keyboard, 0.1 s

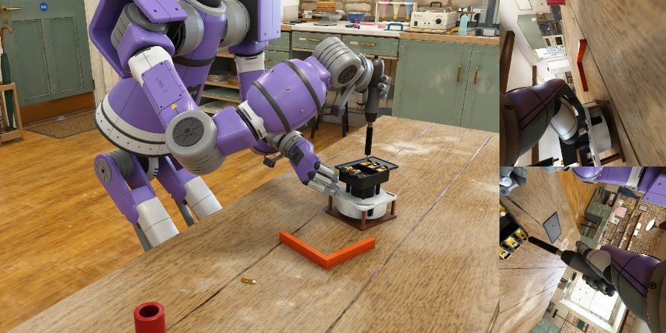R 308 239 1039, 93 34 16, -21 12 97, 0, tips 64 97 79, 21 34 79, 6 30 68, -11 29 66. L 198 439 1002, 86 48 -16, 17 2 99, 0, tips 17 -41 106, 19 -50 107, 6 -45 62, -10 -43 56. Base. Camera 1254, 0 36 93, 100 0 0

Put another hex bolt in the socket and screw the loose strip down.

R> f1
